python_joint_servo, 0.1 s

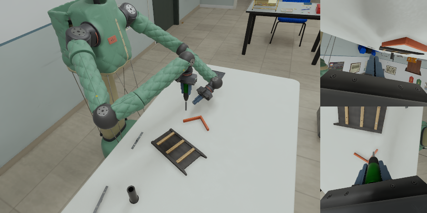R joints 65 39 -67 113 74 -103 -21, 700 -113 277, 0 -1 -100, -100 0 0, 31. L joints 42 33 -58 85 117 -78 90, 701 37 82, -46 -79 -40, 86 -51 3, 2. Torso joints 770. Camera 1071 -1027 1011, -40 65 -65, 88 46 -8
right.servo_j([1.141, 0.680, -1.176, 1.978, 1.295, -1.800, -0.371])
right.gripper.move(0.031)
left.servo_j([0.725, 0.576, -1.014, 1.490, 2.046, -1.367, 1.574])
left.gripper.move(0.002)
torso.move(0.770)

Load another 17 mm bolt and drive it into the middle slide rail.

right.servo_j([1.155, 0.685, -1.200, 1.979, 1.300, -1.781, -0.365])
right.gripper.move(0.000)
left.servo_j([0.704, 0.488, -0.996, 1.440, 2.100, -1.351, 1.572])
left.gripper.move(0.000)
torso.move(0.769)
